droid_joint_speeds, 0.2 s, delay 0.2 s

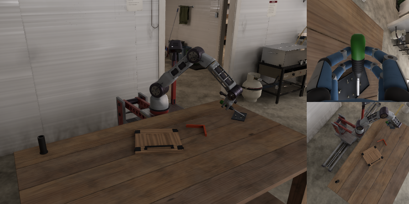R joints -30 38 94 40 77 -105, 688 391 79, -61 37 -70, -21 78 59, 24, tips 19 -20 146, 18 21 146, -18 20 146, -18 -21 146. Torso joints 250. Base. Camera 2023 -1037 881, -80 46 -38, 50 87 0

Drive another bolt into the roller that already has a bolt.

[0.07, -0.11, -0.01, -0.34, 0.14, 0.02, 0.92, -0.006, -0.004, 0.000, 0.000, 0.000, 0.000, 0.005, 0.004, 0.000, 0.000, 0.000, 0.000, 0.000, 0.000, 0.000, 0.00]
